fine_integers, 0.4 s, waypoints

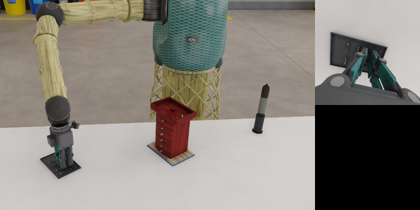R 815 -480 29, 0 0 -100, 72 69 0, 13. Base. Camera 1823 -92 854, -87 -4 -49, -6 100 3
81481,-47950,2891,-12317,-28856,19,1326,0,0,0

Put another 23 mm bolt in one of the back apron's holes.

81472,-47763,2549,-12321,-28854,14,1327,-10,0,1
